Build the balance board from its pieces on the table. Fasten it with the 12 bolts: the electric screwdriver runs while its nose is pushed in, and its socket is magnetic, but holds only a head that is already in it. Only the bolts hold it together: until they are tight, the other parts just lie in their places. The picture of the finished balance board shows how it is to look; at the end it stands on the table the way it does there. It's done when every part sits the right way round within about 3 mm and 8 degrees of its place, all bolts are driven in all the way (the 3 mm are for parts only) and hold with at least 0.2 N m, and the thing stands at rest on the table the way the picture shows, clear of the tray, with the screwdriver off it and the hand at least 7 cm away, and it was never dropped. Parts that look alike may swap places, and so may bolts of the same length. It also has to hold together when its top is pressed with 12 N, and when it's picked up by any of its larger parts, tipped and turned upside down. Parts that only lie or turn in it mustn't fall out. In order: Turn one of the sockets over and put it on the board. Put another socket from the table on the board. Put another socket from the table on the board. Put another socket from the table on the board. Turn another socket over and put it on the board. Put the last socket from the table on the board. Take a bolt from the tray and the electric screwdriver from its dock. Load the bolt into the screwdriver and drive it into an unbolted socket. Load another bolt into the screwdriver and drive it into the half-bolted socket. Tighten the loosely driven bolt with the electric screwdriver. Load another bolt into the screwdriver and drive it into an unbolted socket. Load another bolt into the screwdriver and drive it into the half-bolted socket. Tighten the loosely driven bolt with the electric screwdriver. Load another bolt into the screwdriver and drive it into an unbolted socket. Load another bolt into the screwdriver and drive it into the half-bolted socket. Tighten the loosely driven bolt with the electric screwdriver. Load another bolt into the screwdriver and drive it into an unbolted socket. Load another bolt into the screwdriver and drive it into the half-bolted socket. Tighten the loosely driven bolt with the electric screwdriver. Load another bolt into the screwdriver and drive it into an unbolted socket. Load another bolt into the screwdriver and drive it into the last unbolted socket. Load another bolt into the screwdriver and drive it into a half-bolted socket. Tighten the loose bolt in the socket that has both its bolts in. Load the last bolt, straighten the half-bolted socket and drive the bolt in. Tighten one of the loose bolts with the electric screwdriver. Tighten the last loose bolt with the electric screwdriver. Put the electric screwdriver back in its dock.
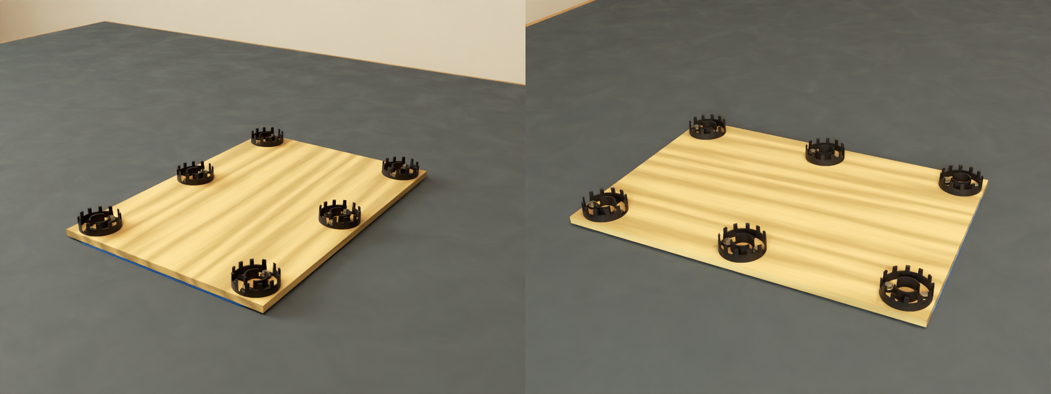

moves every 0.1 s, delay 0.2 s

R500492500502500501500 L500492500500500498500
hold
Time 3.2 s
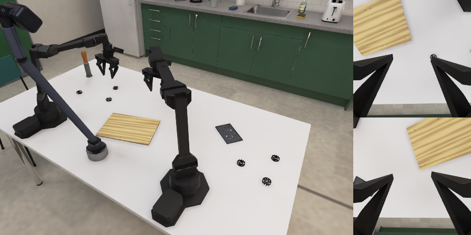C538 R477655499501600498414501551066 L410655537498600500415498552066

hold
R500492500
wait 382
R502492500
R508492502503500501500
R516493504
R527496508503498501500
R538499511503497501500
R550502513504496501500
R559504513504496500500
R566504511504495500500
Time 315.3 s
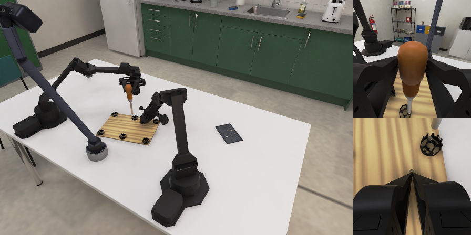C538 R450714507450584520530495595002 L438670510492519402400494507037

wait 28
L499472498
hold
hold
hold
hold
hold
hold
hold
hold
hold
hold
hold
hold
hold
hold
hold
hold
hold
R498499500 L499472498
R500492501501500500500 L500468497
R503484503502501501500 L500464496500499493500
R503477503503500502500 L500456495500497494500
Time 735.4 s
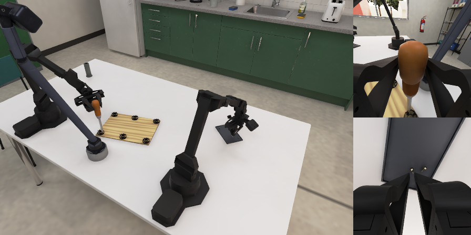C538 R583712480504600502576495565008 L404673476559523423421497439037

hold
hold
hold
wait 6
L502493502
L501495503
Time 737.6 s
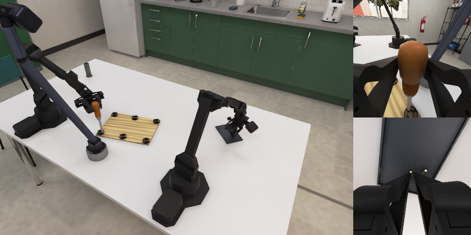C538 R583715480504600502576495565008 L403676477559522423421497439037

hold
hold
hold
hold
hold
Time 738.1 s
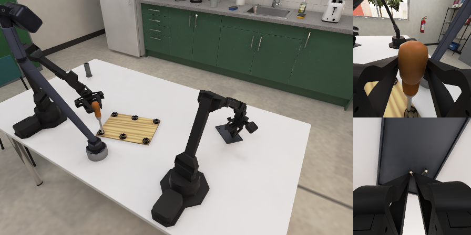C538 R583716480504600502576495565008 L403676477559522423421497439037

hold
hold
hold
hold
hold
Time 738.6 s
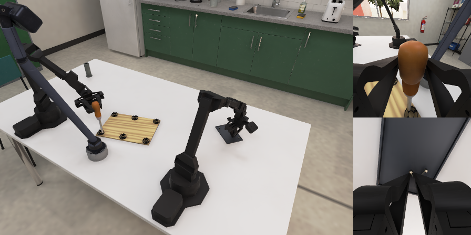C538 R583716480504600502576495565008 L403676477560522423421497438037

hold
hold
hold
hold
hold
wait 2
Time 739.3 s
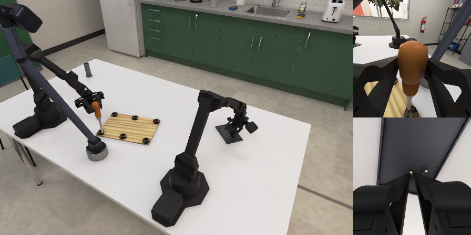C538 R583716480504600502576495565008 L403676477559522423421497438037

hold
hold
hold
hold
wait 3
R503498500500501499492 L502494501
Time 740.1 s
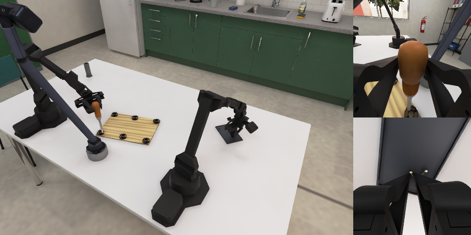C538 R583716480504600502576495565008 L403676477559522423421497438037

L506488500
L511481499
R502498500 L512479500
L510478501
L507481502
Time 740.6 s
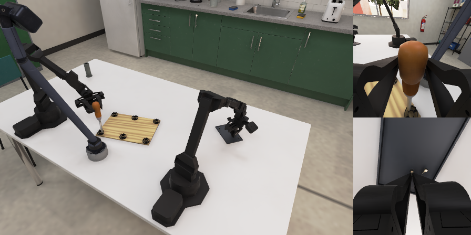C538 R583716480505600502576495565002 L404676478559524423421495438037

L505482502
L504485501
L501489499
L499491499
L497494498
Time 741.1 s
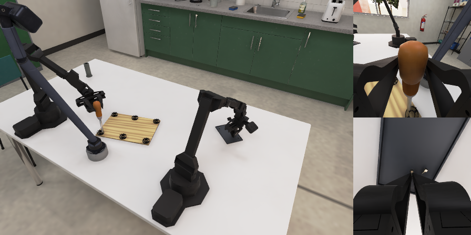C538 R583716480505600502576495565002 L405675478559524423421496438037

L496496498
L496496498
L496496497
L497497497
hold
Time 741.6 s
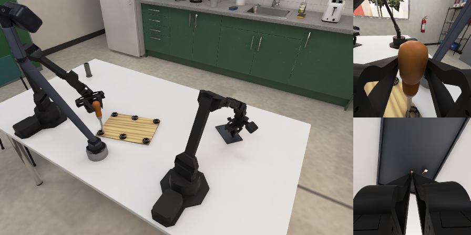C538 R583716480505600502576495565002 L404675478560522423422497438037

hold
hold
hold
hold
hold
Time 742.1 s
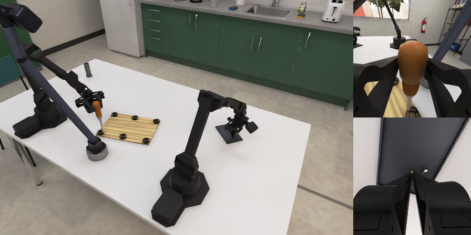C538 R583716480505600502576495565002 L404675478560522423422497438037

hold
hold
hold
hold
hold
hold
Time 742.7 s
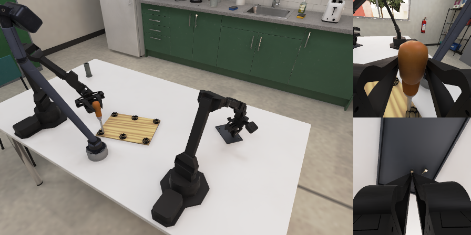C538 R583716480505600502576495565002 L404675478560522423422497438037

hold
hold
hold
hold
hold
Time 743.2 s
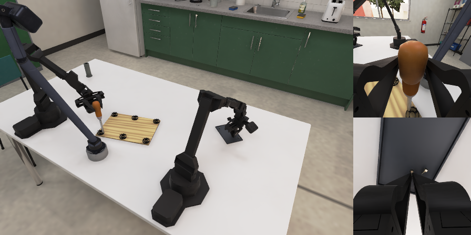C538 R583716480505600502576495565002 L404675478560521423422497438037

hold
hold
hold
hold
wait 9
L500495498
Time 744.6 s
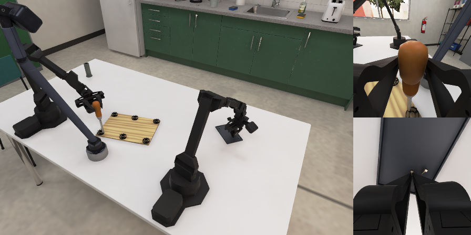C538 R583716480505600502576495565002 L403675478560521423422497438037

L506490499
L509486500
L507485500
L504485500
L500486500
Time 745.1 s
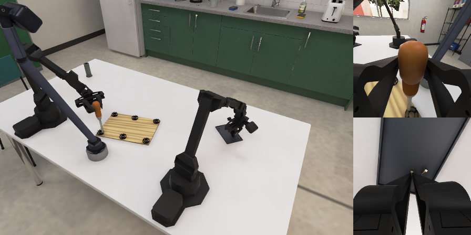C538 R583716480505600502576495565002 L404675478559523423421496439037

L499486500
hold
L498489500
L498492499
L498494498
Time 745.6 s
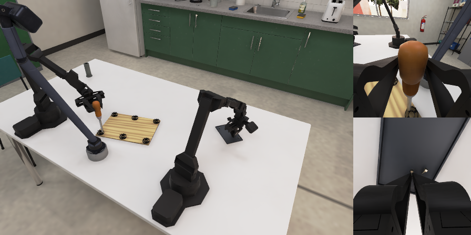C538 R583716480505600502576495565002 L404675478559523423421496439037

L498495497
L498496497
R502498500501500500500 L498496497
L498497497
L499497497
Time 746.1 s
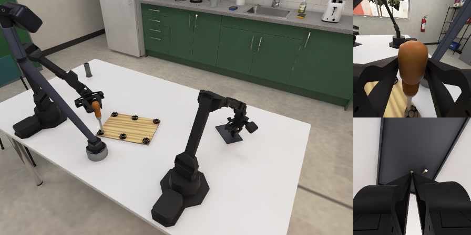C538 R583716480505600502576495565002 L403676478560523423422497438037

hold
hold
hold
L500495498
hold
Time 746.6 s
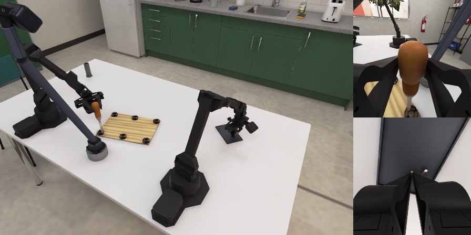C538 R583716480504600502576495565002 L403676477560522423422497438037

hold
hold
hold
hold
hold
hold
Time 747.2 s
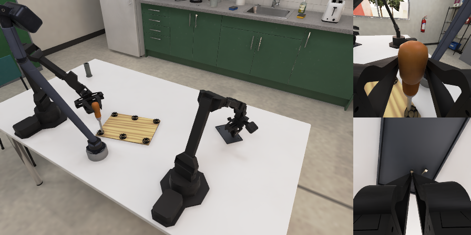C538 R583716480504600502576495565002 L402677477560522423422497438037

hold
hold
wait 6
L501496500
L501497502
L501497502
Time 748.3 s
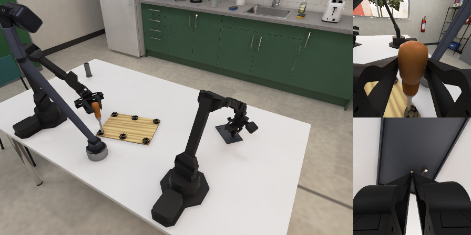C538 R583716480504600502576495565002 L402677477560522423422497438037

L501497502
hold
hold
L501497502
L500497502
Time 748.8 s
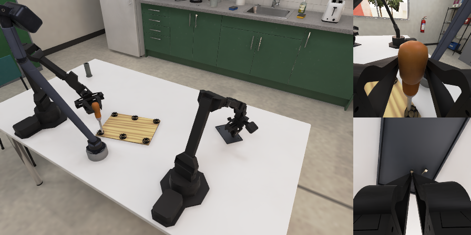C538 R583716480504600502576495565002 L402677477559522423421497439037

hold
hold
hold
hold
hold
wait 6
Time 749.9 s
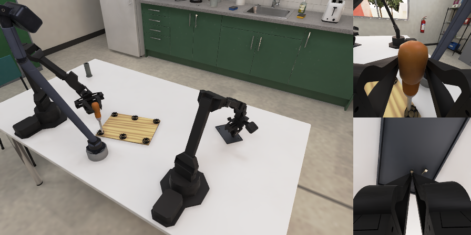C538 R583716480504600502576495565002 L402677477559522423421497439037

hold
hold
hold
hold
hold
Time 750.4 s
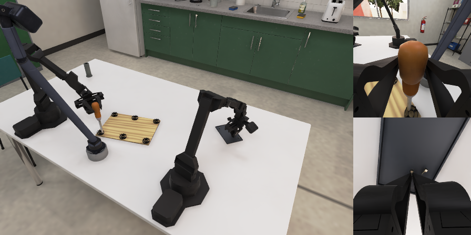C538 R583716480504600502576495565002 L402677478559522423421497439037

hold
hold
hold
hold
hold
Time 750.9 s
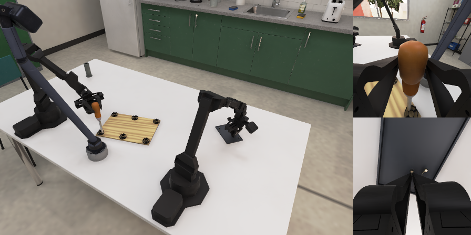C538 R583716480504600503576495565002 L402677478560521423421497439037

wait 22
L501497501
L504492501
L508485501
L507484501
L503486501
L501486501
hold
L500489500
